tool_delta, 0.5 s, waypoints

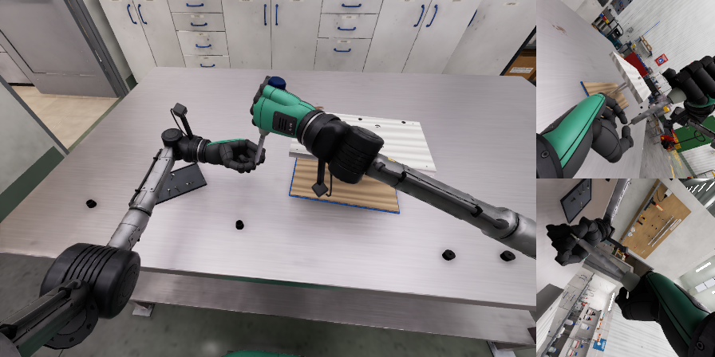R 1 236 424, -5 6 100, -99 -10 -5, 0, tips 35 64 102, 20 38 67, 5 37 67, -10 33 63, -22 32 60. L -32 374 362, 65 3 -76, -75 -13 -65, 0, tips 18 -38 107, 19 -57 108, 7 -45 63, -10 -43 56, -22 -42 51. Base. Head 6 39. Camera 491, -1 75 66, 100 2 0

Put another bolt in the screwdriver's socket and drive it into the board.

R497499500501501500500t499501499i501506491m501507493r499510492l500510488 L500500500500500500504t500504500i499496500m500501510r500503508l500503506 B500500500 E500500
